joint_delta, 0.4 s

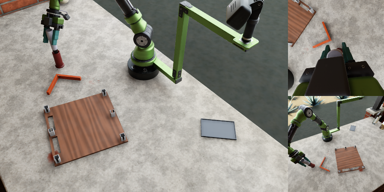R joints 48 25 -10 96 23 77 -130, 355 -298 170, 50 29 -82, 50 -87 0, 39. Camera 659 857 970, -41 -54 -74, -79 61 0

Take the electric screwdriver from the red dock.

R498461497446439584536490
